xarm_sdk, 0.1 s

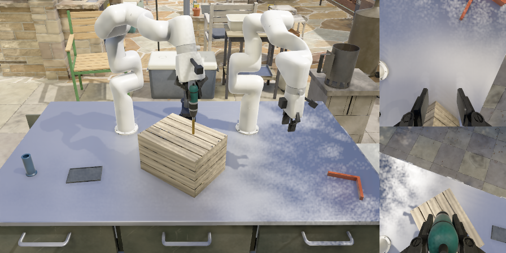R 466 26 420, 41 15 -90, 37 -93 1, 34. L 401 431 249, 0 0 -100, 98 17 0, 50. Camera 1581 5 976, -85 1 -53, 1 100 0
right.set_servo_cartesian([466.1, 25.7, 419.8, 179.6, -25.7, 21.6])
right.set_gripper_position(323)
left.set_servo_cartesian([401.3, 430.9, 248.9, 180.0, 0.1, 100.0])
left.set_gripper_position(481)

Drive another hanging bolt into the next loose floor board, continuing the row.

right.set_servo_cartesian([450.7, -27.9, 419.9, 179.8, -25.3, 18.6])
right.set_gripper_position(0)
left.set_servo_cartesian([401.3, 430.6, 249.1, 180.0, 0.1, 100.0])
